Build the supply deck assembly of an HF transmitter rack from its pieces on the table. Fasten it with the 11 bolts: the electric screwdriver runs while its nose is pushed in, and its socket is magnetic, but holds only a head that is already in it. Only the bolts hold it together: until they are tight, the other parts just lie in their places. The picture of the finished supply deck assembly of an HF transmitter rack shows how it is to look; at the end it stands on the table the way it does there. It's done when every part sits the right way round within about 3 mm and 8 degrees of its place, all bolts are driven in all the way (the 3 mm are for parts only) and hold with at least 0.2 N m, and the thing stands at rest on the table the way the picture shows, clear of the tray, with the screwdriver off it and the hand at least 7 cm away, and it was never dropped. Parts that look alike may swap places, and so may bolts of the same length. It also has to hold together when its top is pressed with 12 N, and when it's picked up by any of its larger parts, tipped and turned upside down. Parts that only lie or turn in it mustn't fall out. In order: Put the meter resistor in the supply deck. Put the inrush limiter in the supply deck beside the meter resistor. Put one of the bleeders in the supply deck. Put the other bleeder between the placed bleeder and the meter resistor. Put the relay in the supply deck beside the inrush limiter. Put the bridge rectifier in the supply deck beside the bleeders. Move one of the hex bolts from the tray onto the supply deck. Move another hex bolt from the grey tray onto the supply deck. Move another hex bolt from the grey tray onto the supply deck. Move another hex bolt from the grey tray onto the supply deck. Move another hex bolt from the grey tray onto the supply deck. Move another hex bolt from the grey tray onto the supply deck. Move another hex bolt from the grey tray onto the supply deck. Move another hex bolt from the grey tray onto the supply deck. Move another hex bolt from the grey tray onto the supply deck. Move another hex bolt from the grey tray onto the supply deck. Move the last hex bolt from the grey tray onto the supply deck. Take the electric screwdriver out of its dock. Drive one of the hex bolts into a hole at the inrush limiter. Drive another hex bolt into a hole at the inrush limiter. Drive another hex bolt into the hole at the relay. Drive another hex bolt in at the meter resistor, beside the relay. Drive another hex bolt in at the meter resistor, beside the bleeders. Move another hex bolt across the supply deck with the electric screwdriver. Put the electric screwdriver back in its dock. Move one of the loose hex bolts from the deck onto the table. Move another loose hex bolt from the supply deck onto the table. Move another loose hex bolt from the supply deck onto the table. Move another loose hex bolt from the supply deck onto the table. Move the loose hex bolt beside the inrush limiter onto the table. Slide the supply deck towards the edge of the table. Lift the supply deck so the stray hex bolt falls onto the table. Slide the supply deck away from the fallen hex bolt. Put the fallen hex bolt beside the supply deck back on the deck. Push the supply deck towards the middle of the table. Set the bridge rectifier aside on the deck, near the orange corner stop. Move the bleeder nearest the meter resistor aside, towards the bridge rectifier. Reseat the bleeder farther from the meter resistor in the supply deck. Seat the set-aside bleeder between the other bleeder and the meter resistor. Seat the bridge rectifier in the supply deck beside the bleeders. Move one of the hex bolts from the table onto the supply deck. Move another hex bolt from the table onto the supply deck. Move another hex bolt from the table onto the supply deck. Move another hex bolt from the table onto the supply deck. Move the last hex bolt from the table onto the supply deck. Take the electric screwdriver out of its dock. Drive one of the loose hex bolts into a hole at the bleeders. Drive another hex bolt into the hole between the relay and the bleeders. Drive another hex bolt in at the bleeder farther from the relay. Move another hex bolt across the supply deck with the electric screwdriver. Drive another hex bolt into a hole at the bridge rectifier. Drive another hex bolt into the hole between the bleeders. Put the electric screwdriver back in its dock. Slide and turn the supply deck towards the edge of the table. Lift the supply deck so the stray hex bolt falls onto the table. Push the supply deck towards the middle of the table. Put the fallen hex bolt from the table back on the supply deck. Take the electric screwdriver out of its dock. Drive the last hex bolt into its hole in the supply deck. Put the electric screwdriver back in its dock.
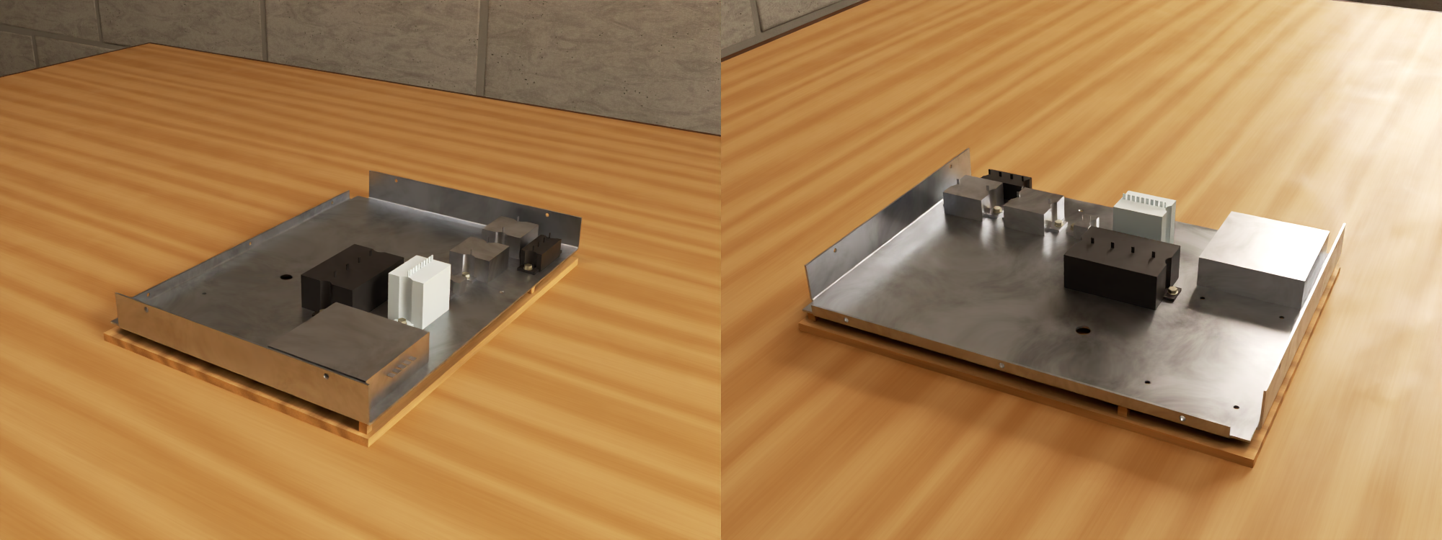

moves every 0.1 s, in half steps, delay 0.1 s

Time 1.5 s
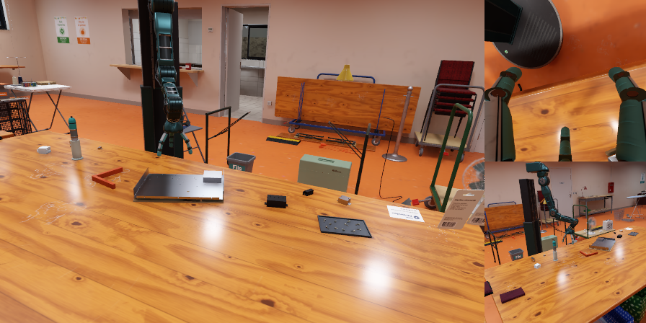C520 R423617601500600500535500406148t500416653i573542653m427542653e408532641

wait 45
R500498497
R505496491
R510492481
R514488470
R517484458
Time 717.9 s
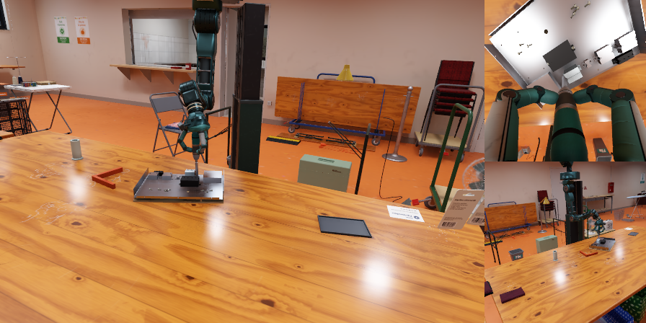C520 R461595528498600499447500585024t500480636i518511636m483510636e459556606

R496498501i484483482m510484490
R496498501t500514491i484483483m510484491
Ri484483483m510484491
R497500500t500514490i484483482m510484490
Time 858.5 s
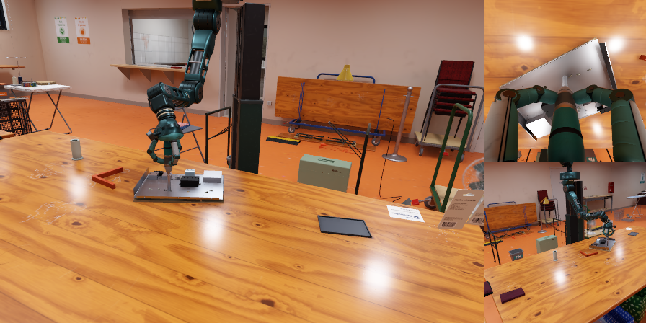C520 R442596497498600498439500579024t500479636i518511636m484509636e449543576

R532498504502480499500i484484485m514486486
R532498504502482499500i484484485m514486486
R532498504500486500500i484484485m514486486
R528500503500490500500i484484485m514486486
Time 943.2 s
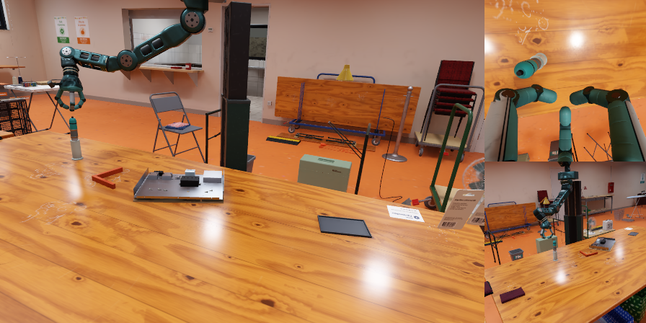C520 R307574597483598502442488581020t500478636i514508637m485509636e372515613

R488530523511432519500t500509494i485492489m514492490
R493524519513432518500t500511493i486492489m514492489
R496524517511432517500t500507497i494496495m507496495
R499520514512432514500t500497506i507504505m493504505
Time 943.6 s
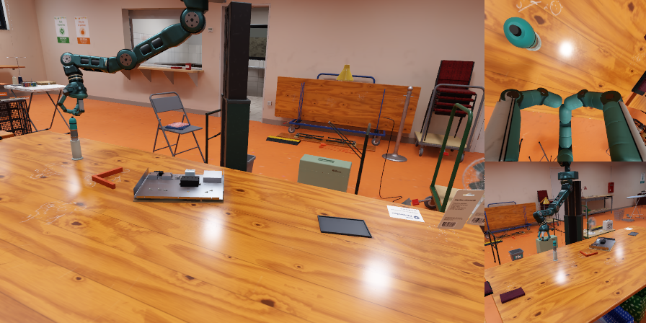C520 R304580603469595498414473543002t500487631i506504632m493504631e372515614

R503520513512430508500
R510520509514430504500
R516518510516430500500
R523520512516432497500
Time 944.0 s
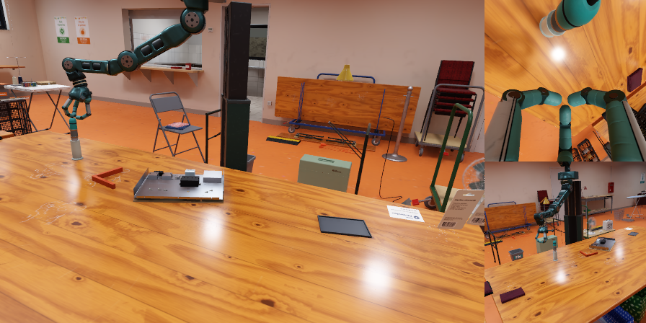C520 R304584605466593489407465493013t500485636i512507636m487507636e373517613

R527518511518432493500
R536518512518432487500
R542518510518432485500
R549524509518434485500
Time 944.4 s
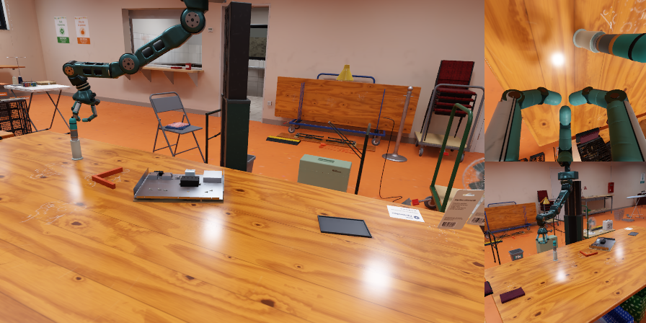C520 R311588608477596486421473445014t500484637i513508637m487508636e375519611

R556528505520436483500
R568528503520438483500
R575526500518442487500
R576524497514452491500
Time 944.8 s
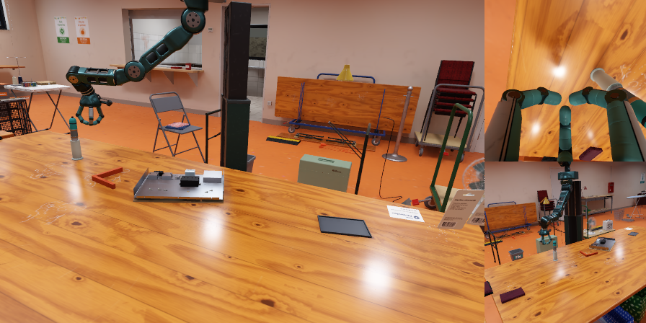C520 R322594610494600492453491412014t500484637i513508637m486508636e383529608

R567522496511462494500
R549516496507474496500
R530510496504486499500
R515504496500494500500
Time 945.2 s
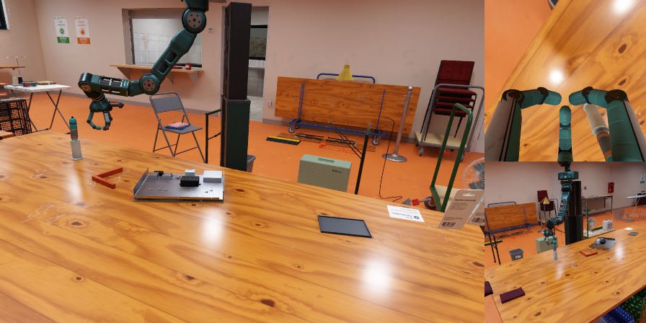C520 R337598609500600500480500402014t500484637i513508637m486508636e397541606

R506502498500498500500
hold
hold
hold
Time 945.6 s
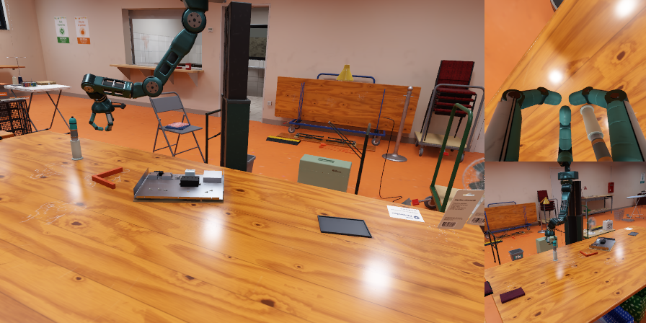C520 R338599609500600501483501402014t500484637i513508637m486508636e400543606

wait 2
B495500499
R500500503 B485500497
R501500507 B472500495
R506496511500502500500 B461500493
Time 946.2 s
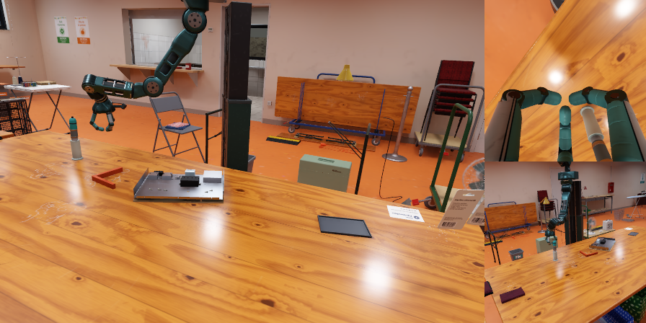C520 R340599609501600501482501402014t500484637i513508637m486508636e402543607

R509494511 B451500490
R506496511498502501500 B443501488
R500498510 B437501488
R499500506500502500500 B434501489
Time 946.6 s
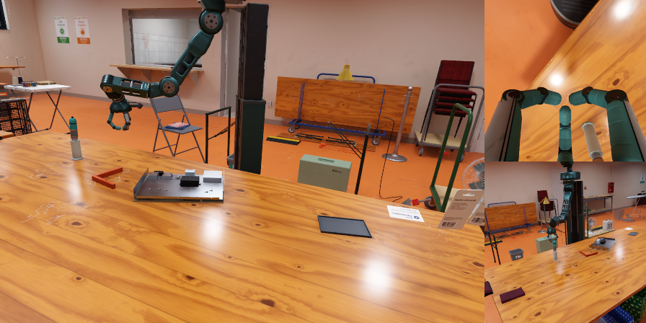C520 R360599618501600500479500402014t500484637i513508637m486508636e421542613

B433501489
B434501488
B437501489
R499500498 B443501491
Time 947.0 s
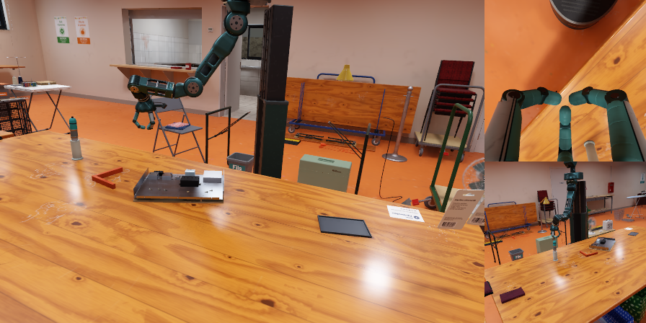C520 R387599627501600500474500403014t500484637i513508637m486508636e448542620

R499500496 B451500492
R496502493500498500500 B461500494
R495502491 B472500495
R495504494 B484500497
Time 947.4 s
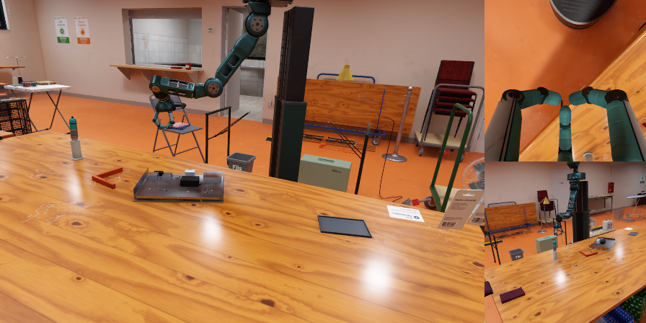C520 R409598632500600500473500404014t500484637i513508637m486508636e469542623

R495504491502498499500 B495500501
R496504485502496499500 B504500508
R496502477499494498500 B508500518
R497502468499494498500 B511500529
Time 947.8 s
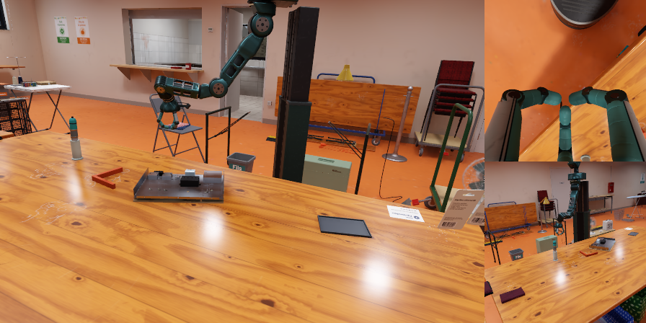C520 R412598631500600501474501403014t500484637i513508637m486508636e473542622

R501500460500492500500 B515501539
R505498456501490502500 B519501549
R505500459500490500500 B521501556
R505502465500492500500 B524502563
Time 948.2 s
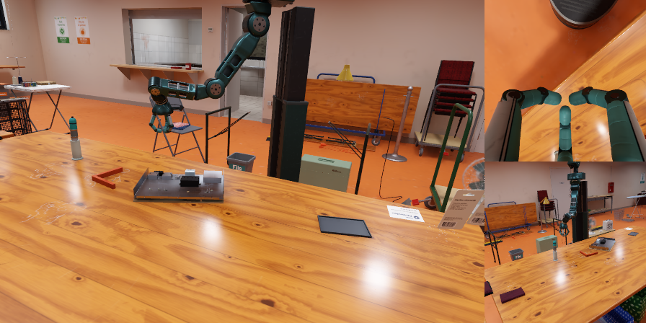C520 R408598608500600501491501400014t500484637i513508637m486508636e469542611

R506502469500492500500 B527502570
R508500472500494500500 B529502574
R509500477500494500500 B530502578
R509500482500496500500 B531503582
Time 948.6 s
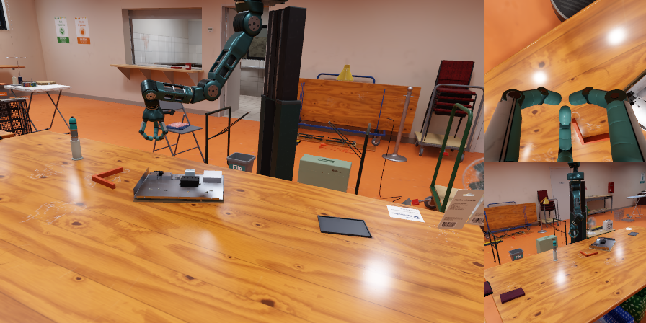C520 R407599574500600501516501401014t500484637i513508637m486508636e465542593

R507500486500496500500 B531503583
R505500491 B531503581
R502500499 B531503579
R500498503 B530502577
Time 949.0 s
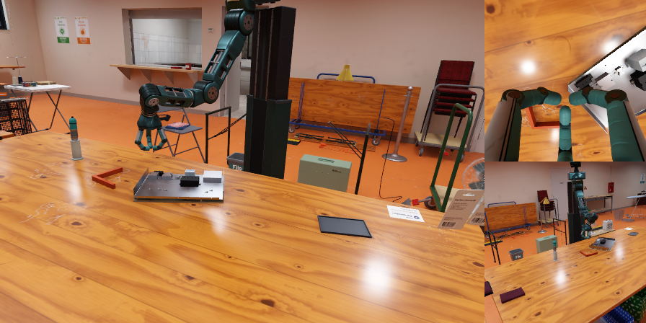C520 R414599538500600501542501409014t500484637i513508637m486508636e465542572

R497498505500502500500 B529502573
R492500509500504500500 B527502569
R491500510 B524502564
R486500512500504500500 B521502555
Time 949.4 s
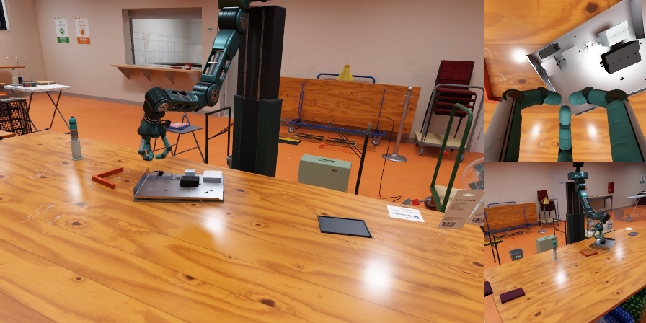C520 R424599511500600501560501420014t500484637i513508637m486508636e467542555

R482498515500506500500 B518501547
R474498519500508500500 B514501538
R470500520500508500500 B510501529
R471498521500508500500 B507501519
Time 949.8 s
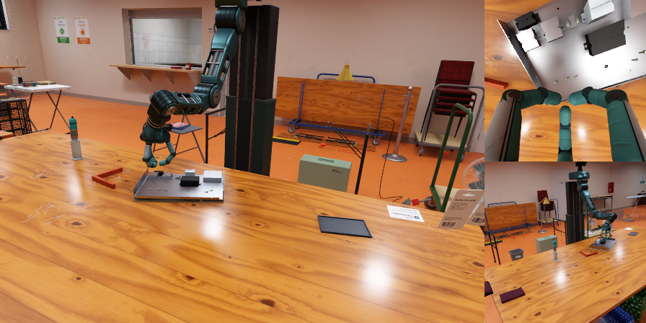C520 R431599497500600501568501426014t500484637i513508637m486508636e469542545

R469498523500508500500 B503501509
R467500522500510500500
R473500520498508501500
R483498511
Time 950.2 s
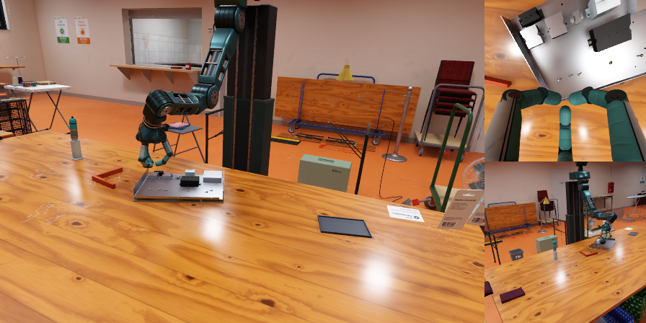C520 R427599498500600501566501425014t500484637i513508637m486508636e467542544

R494500505500502500500
hold
R498500501
hold
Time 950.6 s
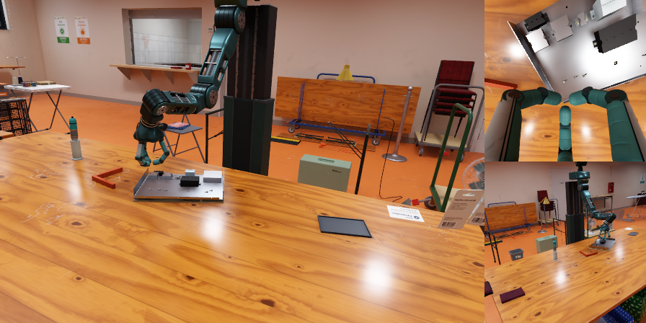C520 R425599499500600501564500423014t500484637i513508637m486508636e466542545

hold
R498500501
R500500500 B500500500
hold
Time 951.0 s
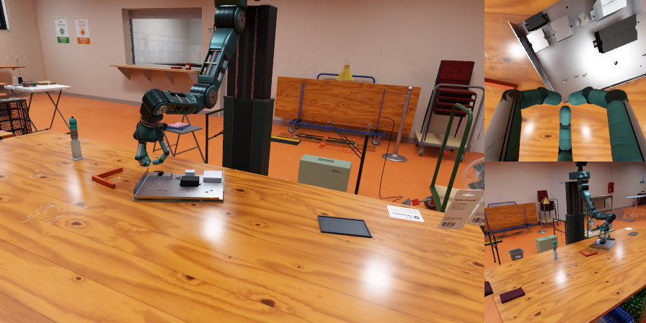C520 R424599500500600501564501423014t500484637i513508637m486508636e466542545

hold
R500508500e500510500
R500524500e500524500
R500536500e500538500
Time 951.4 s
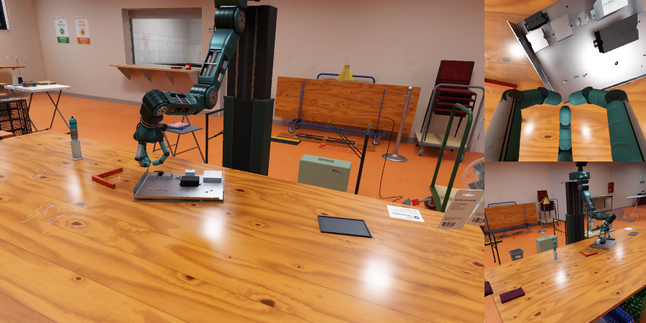C520 R425600500500600501564501423014t500484637i513508637m486508636e466543545

R500538500e500538500
R500526500
hold
hold
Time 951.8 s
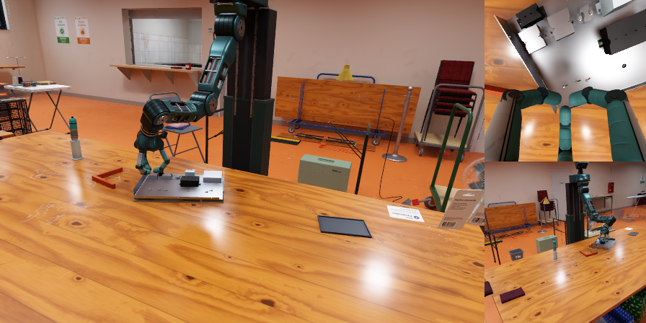C520 R424606500500600501564501423014t500484637i513508637m486508636e466550545

hold
hold
hold
hold
hold
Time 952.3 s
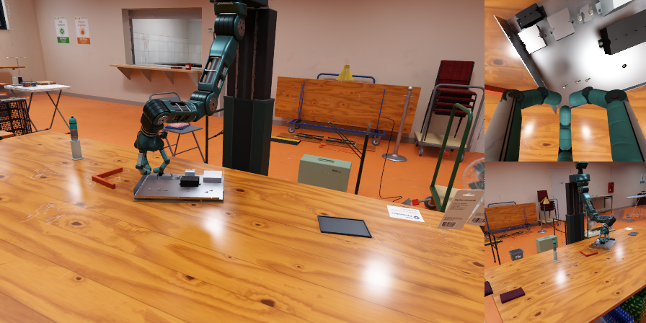C520 R424606500500600501564501423014t500484637i513508637m486508636e466549545

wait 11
R496500495500504500500
R490498488500512500500
R481496477497524500500
R473496468494536499500e468470462
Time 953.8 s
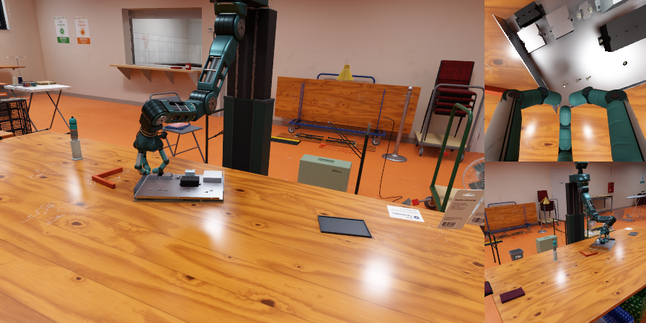C520 R424606499500600501561500421014t500484637i513508637m486508636e465548543

R470496460489548499500
R469496456486558499500
R471496459483564498500
R476500468482564500500
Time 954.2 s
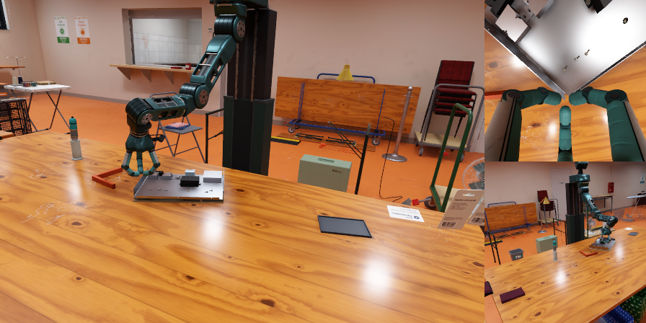C520 R418606490499600494532494405014t500484637i513508637m486508636e457540534

R482500476480566498500
R488500479480566498500
R490498485483568498500
R493500488486568496500
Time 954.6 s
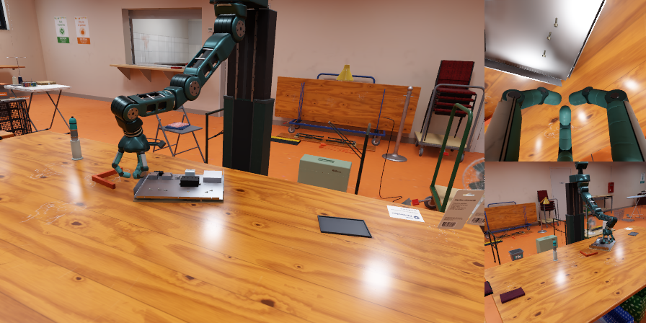C520 R414606484494598482485481403014t500484637i513508637m486508636e451533532

R495500494489568493500
R497500497494568492500
R503500503498568491500
R507500505500568490500
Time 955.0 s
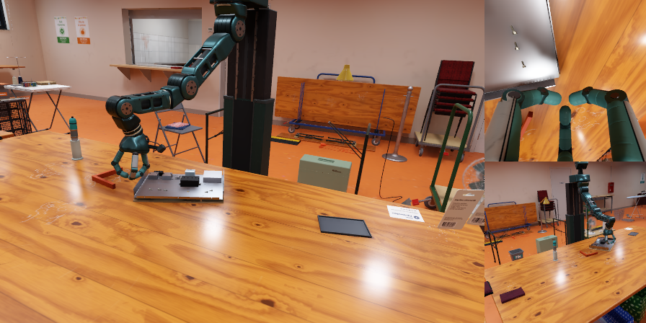C520 R412606483487597479440476424014t500484637i513508637m486508636e448533533

R509502508503568487500
R512500511504568486500
R512498514505568488500
R513500515507568486500
